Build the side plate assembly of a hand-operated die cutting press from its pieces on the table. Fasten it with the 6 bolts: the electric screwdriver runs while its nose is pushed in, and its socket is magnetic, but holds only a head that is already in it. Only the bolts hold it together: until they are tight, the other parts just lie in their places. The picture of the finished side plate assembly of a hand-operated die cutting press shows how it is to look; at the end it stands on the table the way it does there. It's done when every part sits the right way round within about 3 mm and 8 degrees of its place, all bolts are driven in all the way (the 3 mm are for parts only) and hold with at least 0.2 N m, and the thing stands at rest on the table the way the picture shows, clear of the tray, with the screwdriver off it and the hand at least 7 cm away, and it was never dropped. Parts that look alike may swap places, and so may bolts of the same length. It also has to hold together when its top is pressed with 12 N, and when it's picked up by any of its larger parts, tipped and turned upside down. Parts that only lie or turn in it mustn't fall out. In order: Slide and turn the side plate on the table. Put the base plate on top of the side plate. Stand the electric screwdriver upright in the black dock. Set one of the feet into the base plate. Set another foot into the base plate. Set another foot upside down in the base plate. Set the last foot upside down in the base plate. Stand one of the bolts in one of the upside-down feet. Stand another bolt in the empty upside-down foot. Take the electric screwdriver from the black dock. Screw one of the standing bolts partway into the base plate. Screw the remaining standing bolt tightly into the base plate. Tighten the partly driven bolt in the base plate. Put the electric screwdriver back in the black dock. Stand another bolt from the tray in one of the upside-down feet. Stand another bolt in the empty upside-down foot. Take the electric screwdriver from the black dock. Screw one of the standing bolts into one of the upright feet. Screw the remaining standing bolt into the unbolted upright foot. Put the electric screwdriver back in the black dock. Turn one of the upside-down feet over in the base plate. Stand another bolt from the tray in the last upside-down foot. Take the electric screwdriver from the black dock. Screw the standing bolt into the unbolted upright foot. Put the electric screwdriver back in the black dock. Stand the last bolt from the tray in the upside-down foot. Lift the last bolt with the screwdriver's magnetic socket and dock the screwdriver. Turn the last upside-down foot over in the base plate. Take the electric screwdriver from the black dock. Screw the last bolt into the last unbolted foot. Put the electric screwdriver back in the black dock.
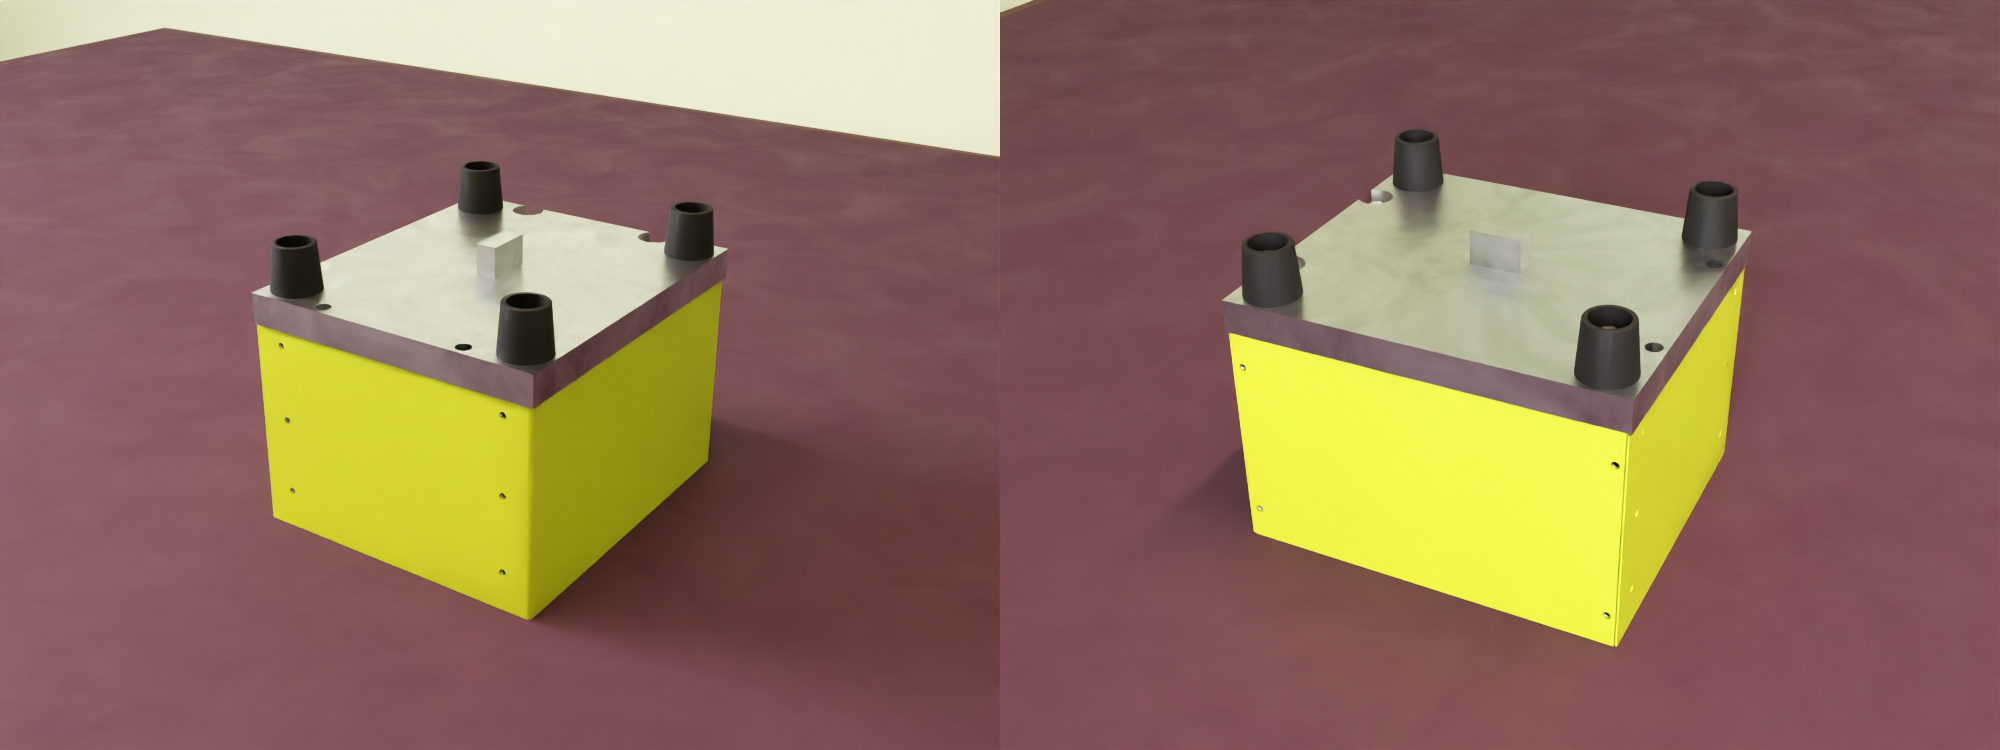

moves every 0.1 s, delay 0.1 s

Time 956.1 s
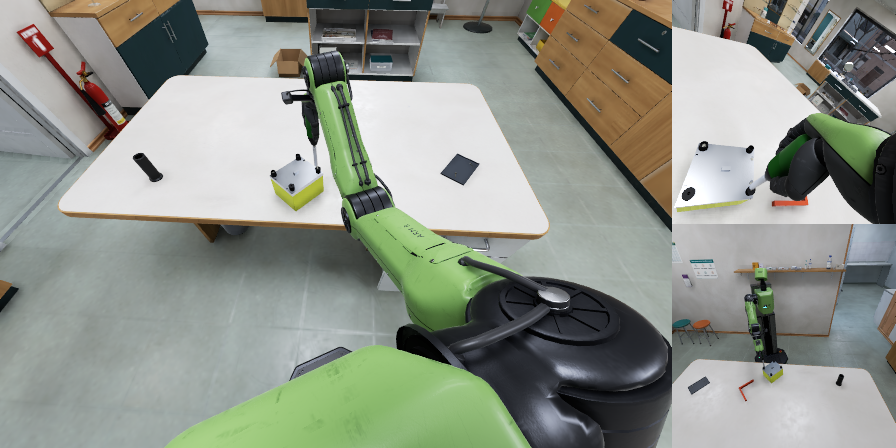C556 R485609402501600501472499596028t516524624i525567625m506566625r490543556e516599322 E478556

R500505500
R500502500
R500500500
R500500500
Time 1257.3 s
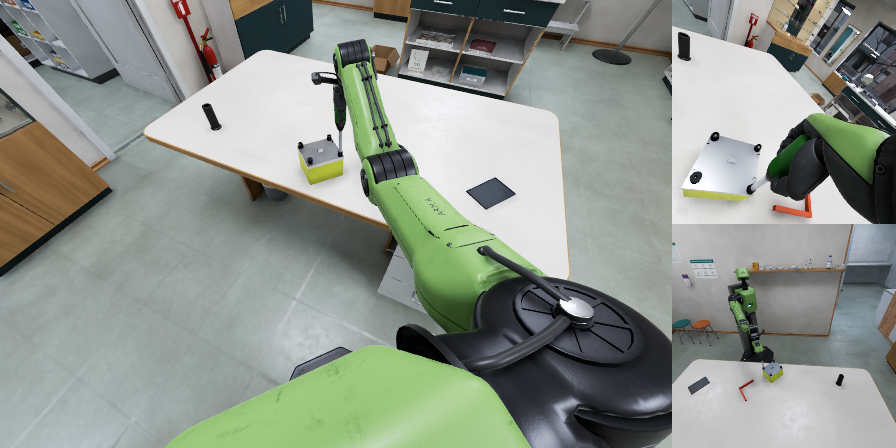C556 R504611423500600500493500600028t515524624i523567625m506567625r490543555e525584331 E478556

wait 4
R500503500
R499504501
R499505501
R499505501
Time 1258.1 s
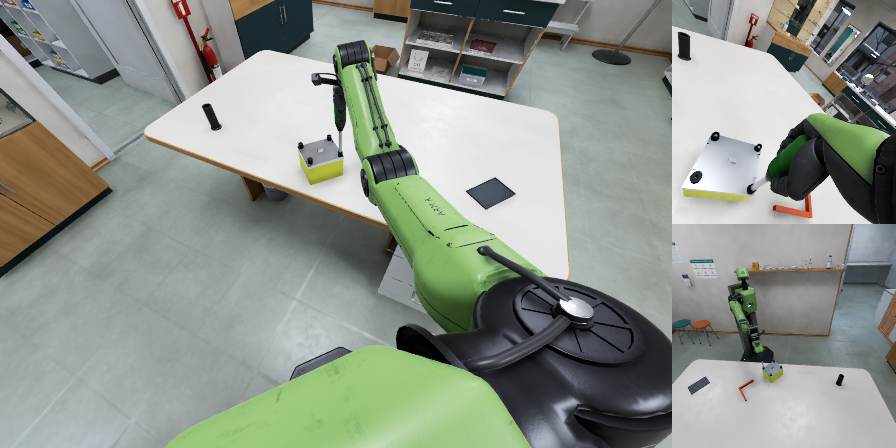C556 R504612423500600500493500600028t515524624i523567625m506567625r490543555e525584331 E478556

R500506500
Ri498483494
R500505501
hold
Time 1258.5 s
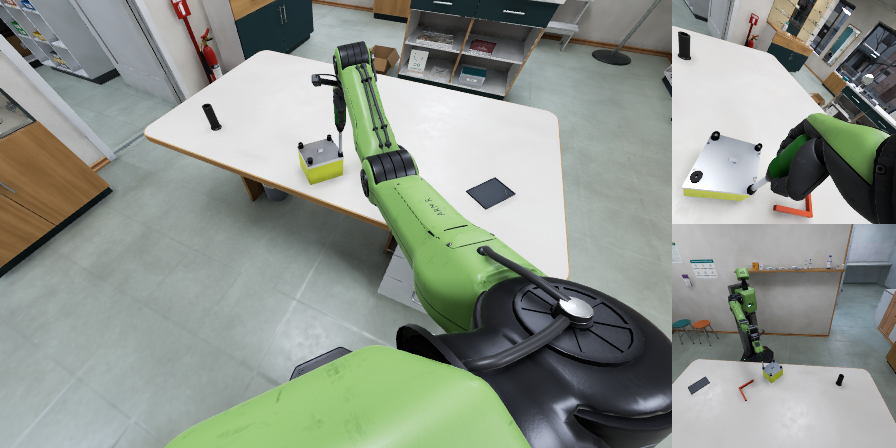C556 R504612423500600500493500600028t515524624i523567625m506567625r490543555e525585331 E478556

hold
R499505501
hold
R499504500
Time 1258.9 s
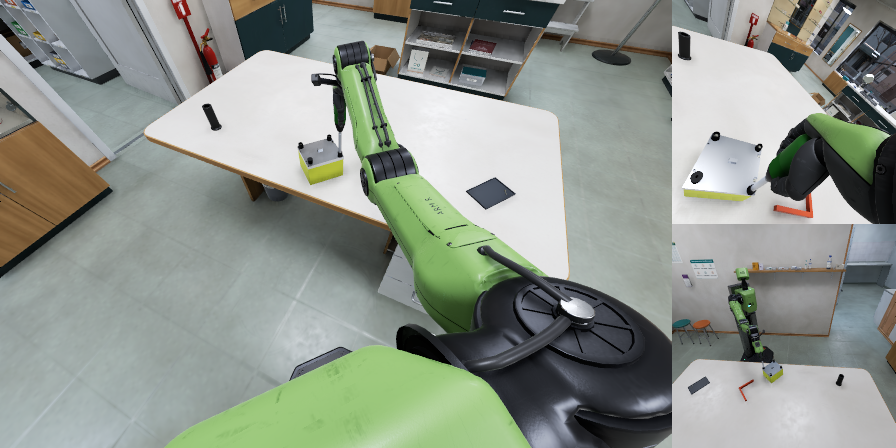C556 R504612423500600499493501600028t514524624i523566625m506567625r490543555e525584332 E478556

hold
R501504500
hold
R502505499
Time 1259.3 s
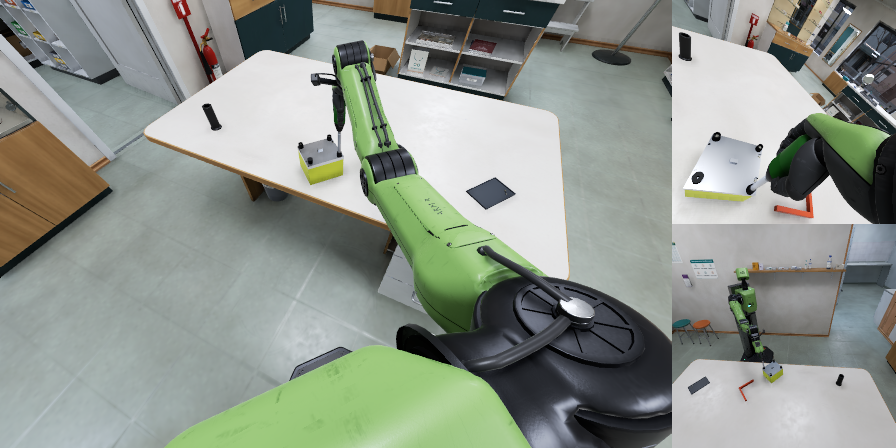C556 R504612423500600500493500600028t514524624i523567625m506567625r490543555e525584331 E478556

hold
hold
R501504501
R501504502
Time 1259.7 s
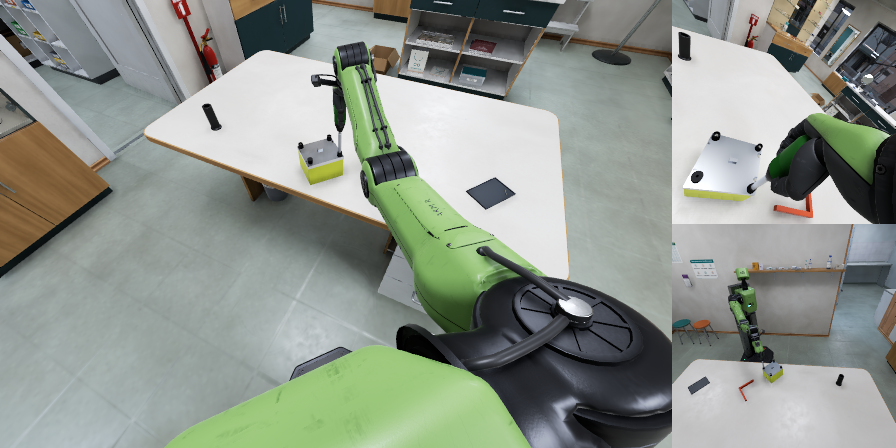C556 R504612423500600500493500600028t514524624i523567625m506567625r490543555e525585331 E478556

hold
hold
R500504500
hold
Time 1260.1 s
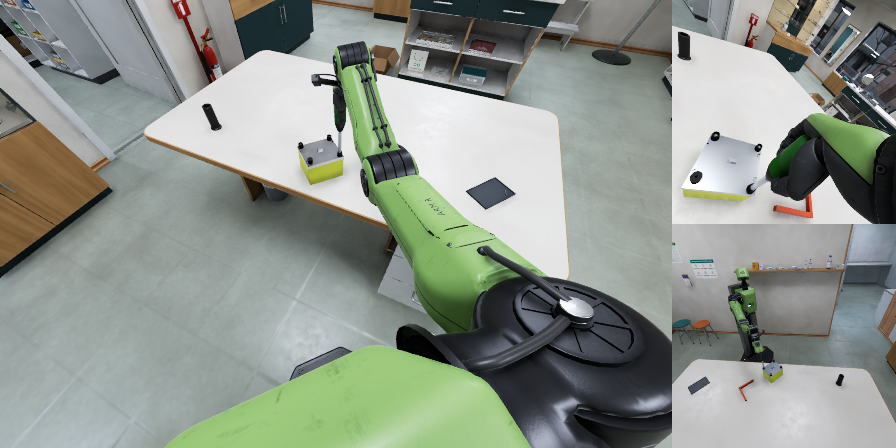C556 R504612423500600500493500600028t514524624i523567625m506567625r490543555e525584331 E478556

R500501500
R500498499
R500498500
R500499500
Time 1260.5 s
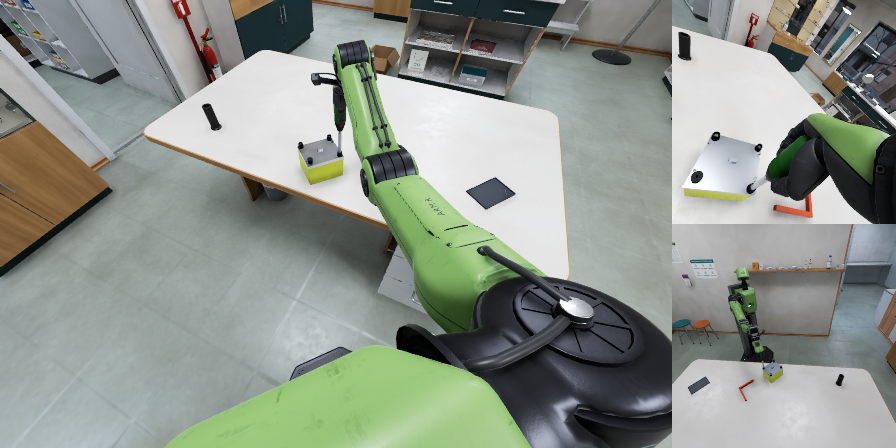C556 R504612423500600500493501600028t514524624i523567625m506567625r490543555e525584331 E478556

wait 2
Rt504532488
hold
R500502500
R500504500
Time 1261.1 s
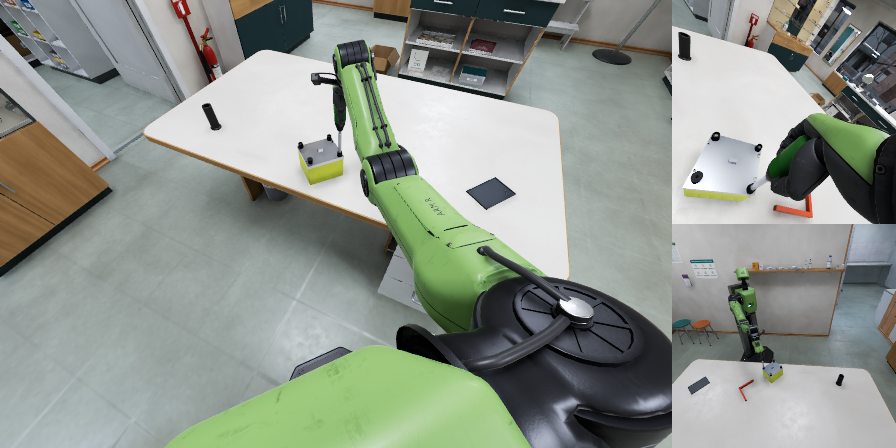C556 R504612423500600500493500600028t515524624i523567625m506567625r490543555e525584331 E478556

R500505499
hold
hold
Rt504532489
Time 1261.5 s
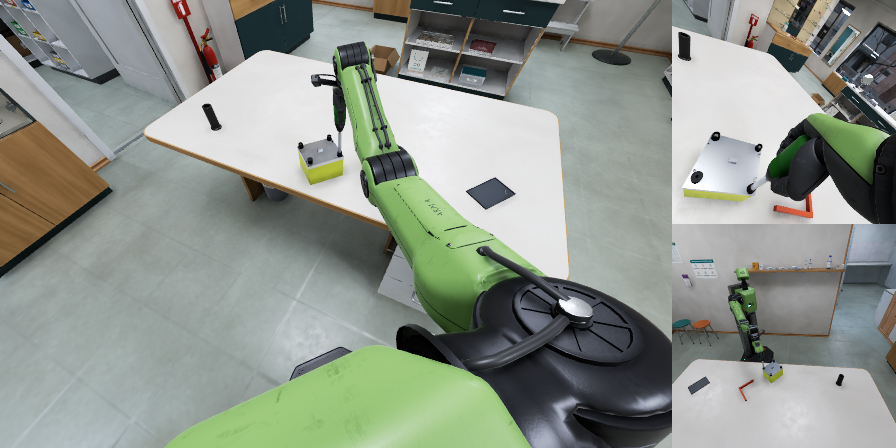C556 R504612423500600500493500600028t515524624i523567625m506567625r490543555e525585331 E478556

R500504500
hold
hold
hold
R500504500
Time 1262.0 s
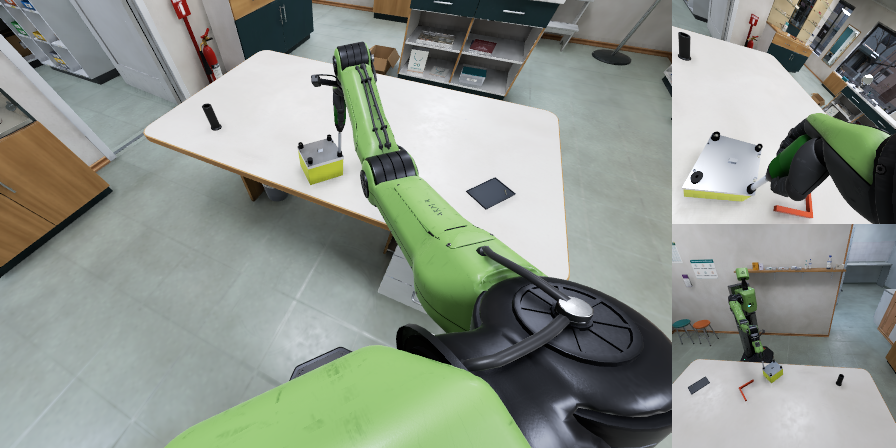C556 R504612423500600500493500600028t515524624i523567625m506567625r490543555e525585331 E478556

hold
hold
R500504500
hold
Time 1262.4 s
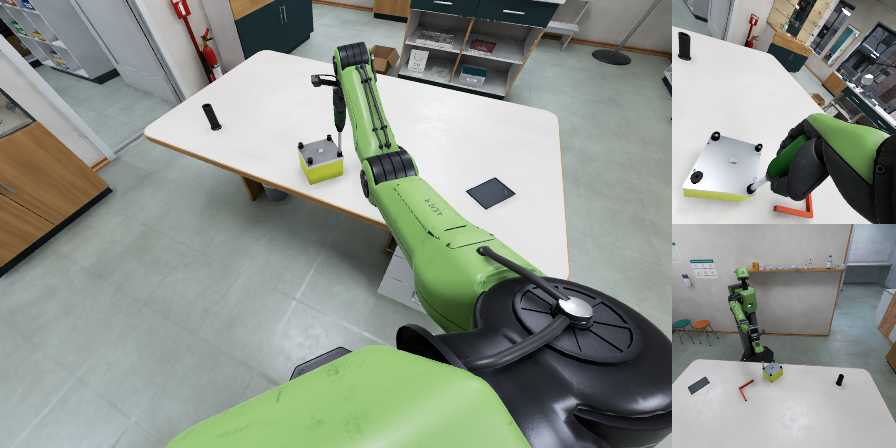C556 R504612423500600500493500600028t515524624i523567625m506567625r490543555e525585331 E478556

R500505500
hold
hold
hold
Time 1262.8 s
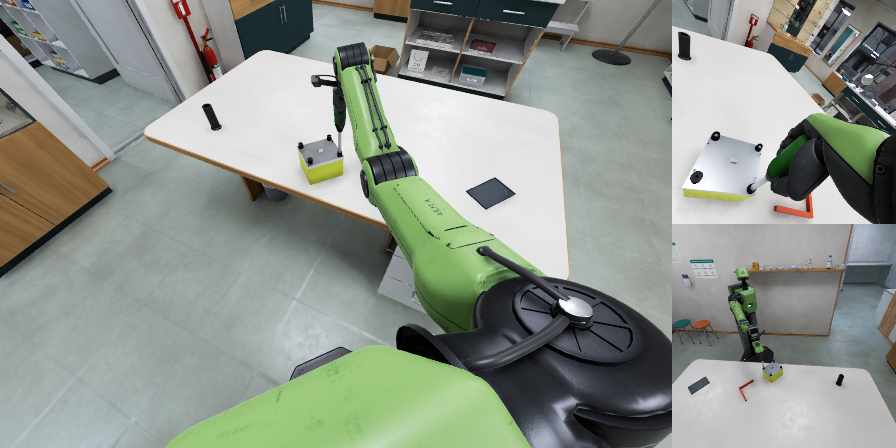C556 R504613423500600500493500600028t515524624i523567625m506567625r490543555e525585331 E478556

hold
hold
hold
hold
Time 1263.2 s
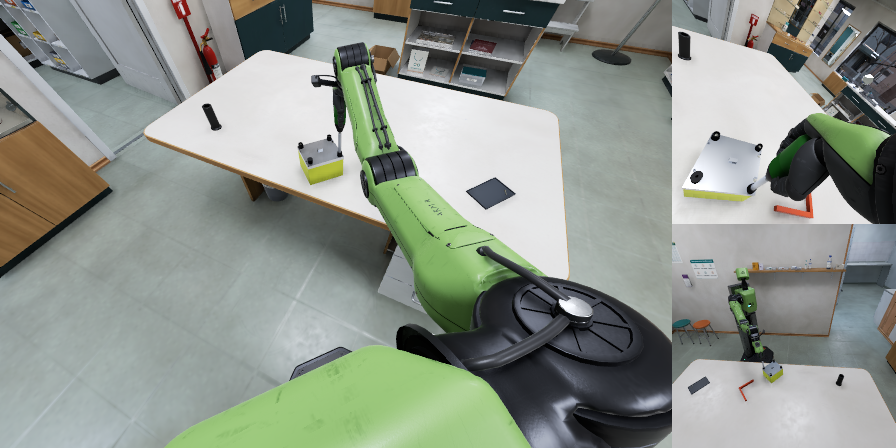C556 R504613423500600500493500600028t515524624i523567625m506567625r490543555e525585331 E478556

R500505500
hold
hold
hold
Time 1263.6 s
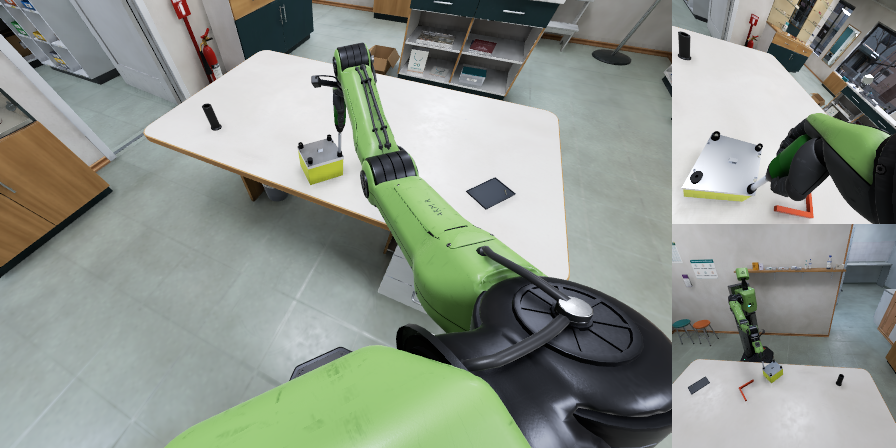C556 R504613423500600500493500600028t515524624i523567625m506567625r490543555e525585331 E478556

hold
hold
hold
hold
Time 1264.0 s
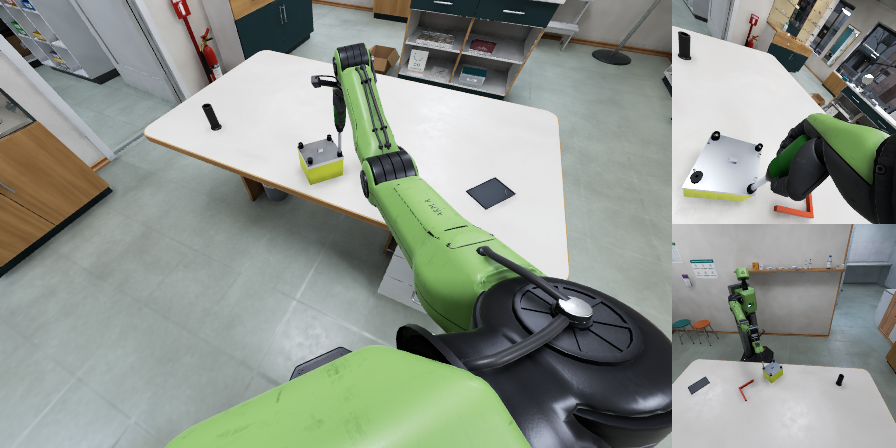C556 R504613423500600500493500600028t515524624i523567625m506567625r490543555e525585331 E478556

hold
hold
hold
hold
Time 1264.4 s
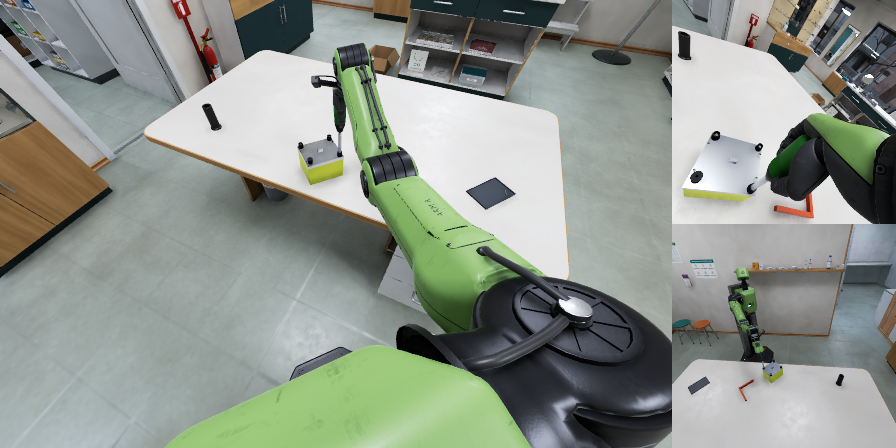C556 R504613423500600500493500600028t515524624i523567625m506567625r490543555e525585331 E478556

hold
hold
hold
R500505500
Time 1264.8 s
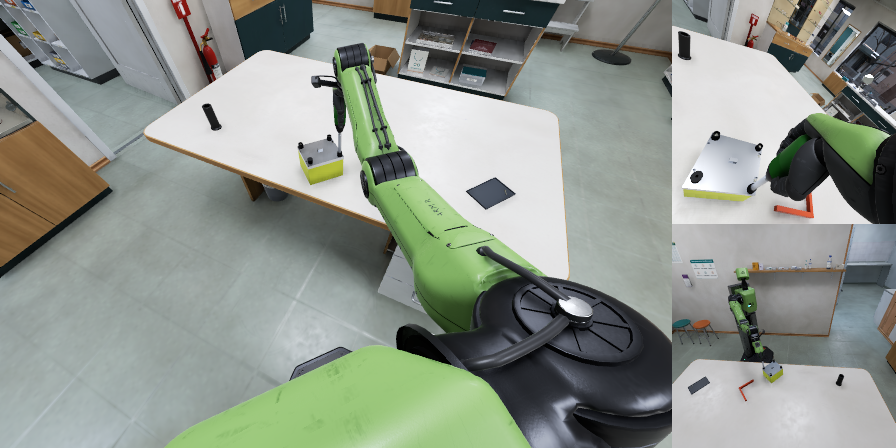C556 R504613423500600500493500600028t515524624i523567625m506567625r490543555e525585331 E478556

hold
hold
R500504500
hold
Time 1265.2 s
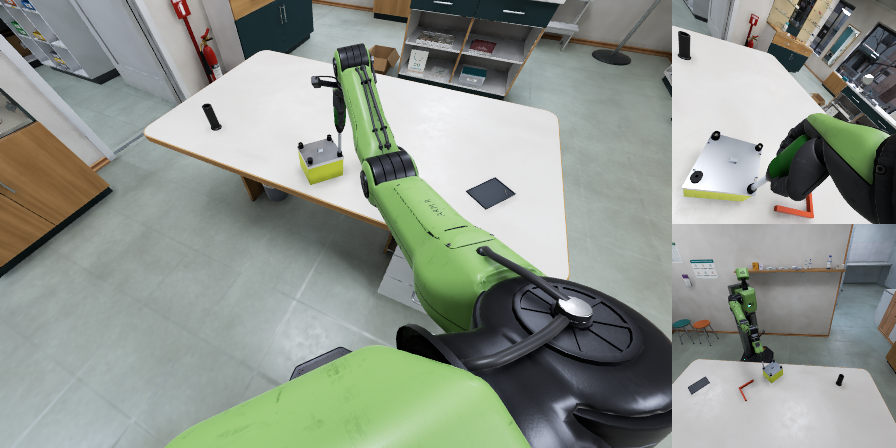C556 R504613423500600500493500600028t515524624i523567625m506567625r490543555e525585331 E478556

hold
hold
hold
R500505500
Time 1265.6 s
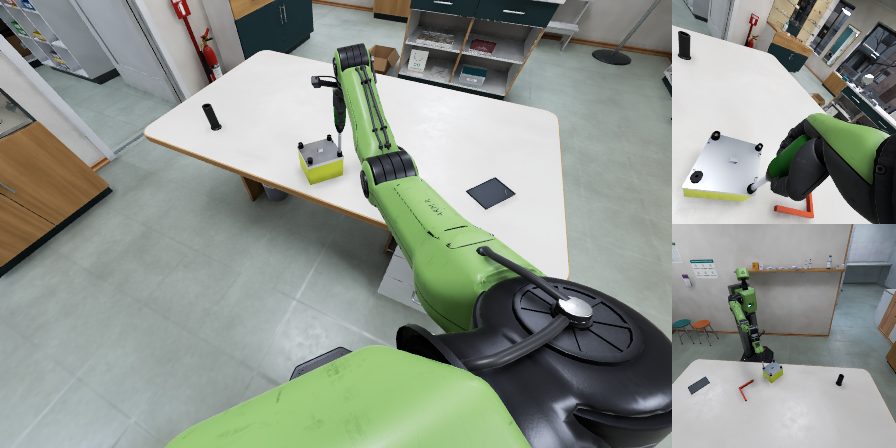C556 R504613423500600500493500600028t515524624i523567625m506567625r490543555e525585331 E478556

hold
hold
hold
hold
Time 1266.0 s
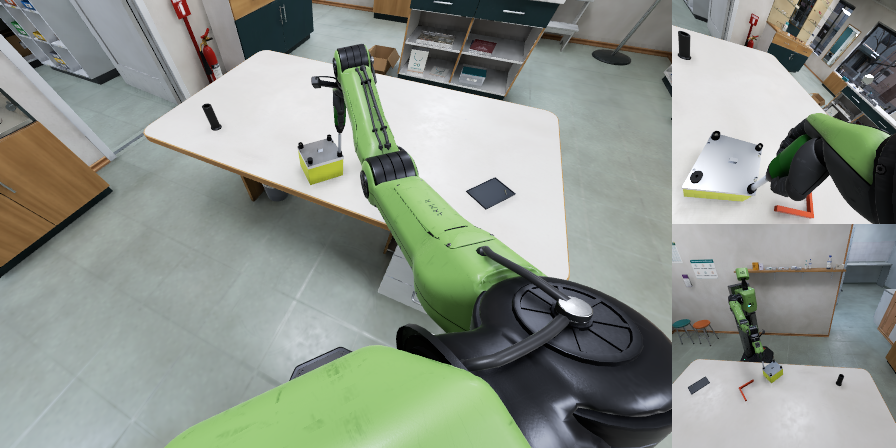C556 R504613423500600500493500600028t515524624i523567625m506567625r490543555e525585331 E478556

hold
R500505499
Ri497482494
hold
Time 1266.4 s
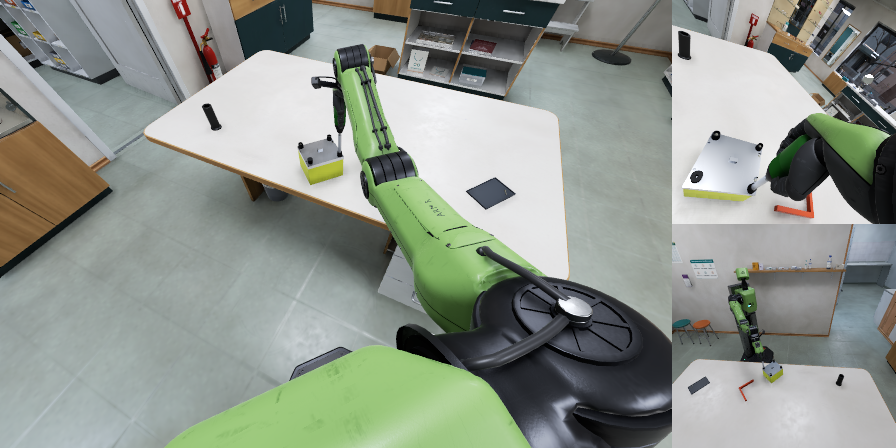C556 R504614423500600500493500600028t515524624i523567625m506567625r490543555e525585331 E478556

hold
Ri498483494
hold
hold
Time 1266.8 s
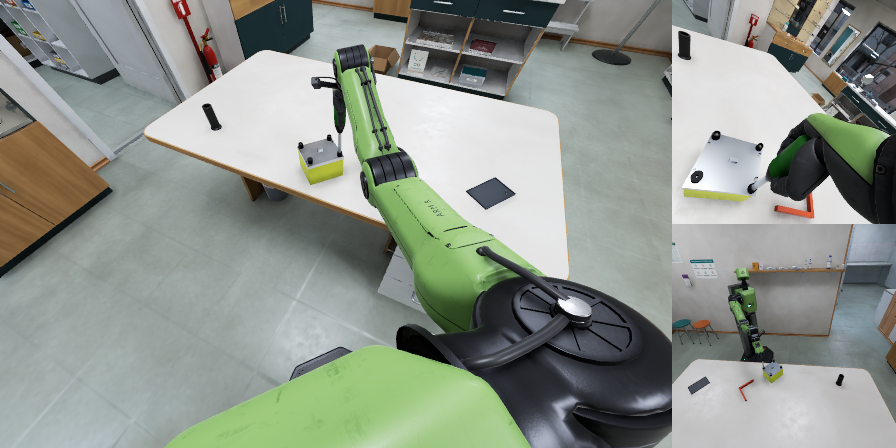C556 R504614423500600500493500600028t515524624i523567625m506567625r490543555e525585331 E478556

hold
hold
hold
hold
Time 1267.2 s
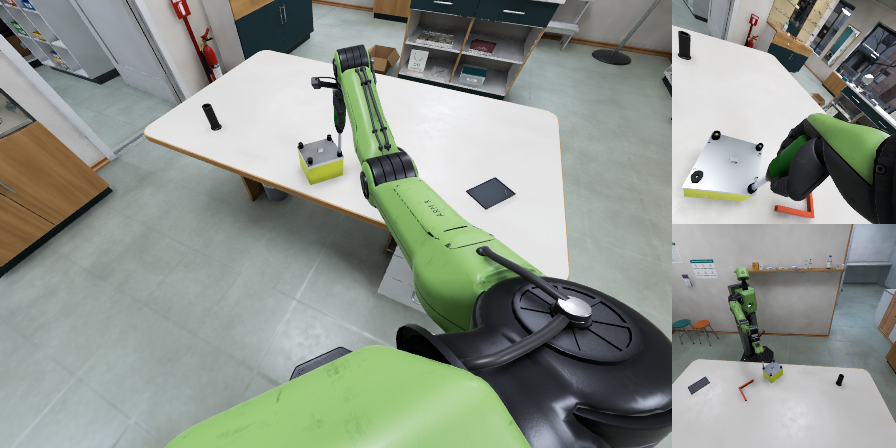C556 R504614423500600500493500600028t515524624i523567625m506567625r490543555e525585331 E478556

hold
hold
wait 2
R500505500
hold
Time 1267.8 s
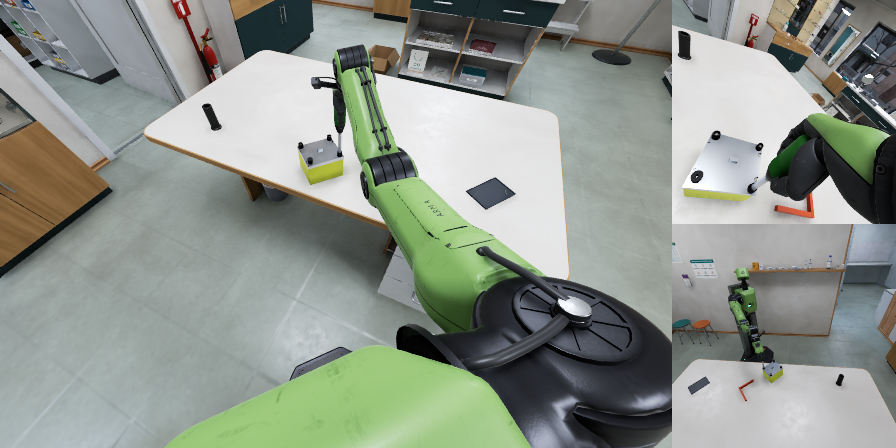C556 R504614423500600500493500600028t515524624i523567625m506567625r490543555e525585331 E478556

R500504500
hold
hold
Rt508532489
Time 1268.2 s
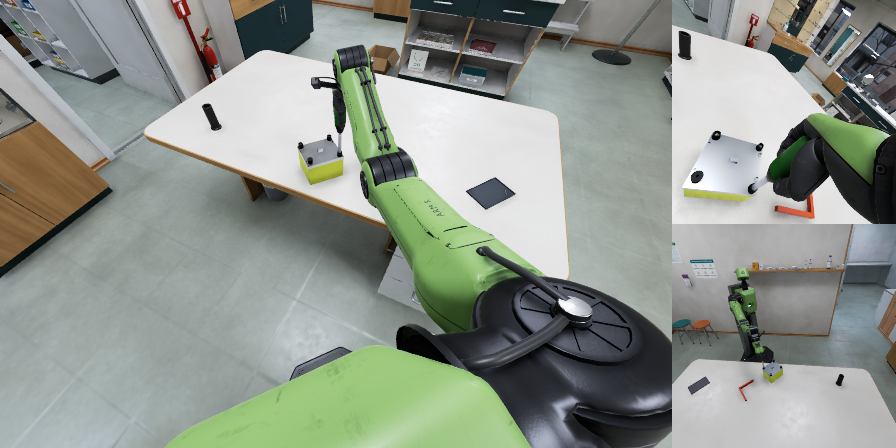C556 R503614423500600500493500600028t509523624i523565625m506567625r490543555e525585331 E478556

Rt512533488i498485495
R504505499
Rt507533488
R501505500t505533489
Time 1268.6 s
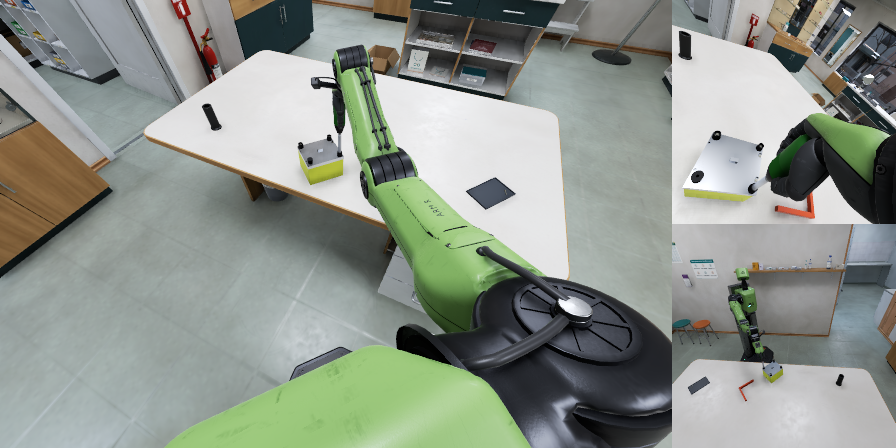C556 R503614423500600500493500600028t513523624i524566625m506567625r490543555e525585331 E478556

R501506500t509533489
Rt513533489
hold
R502506500m500486495
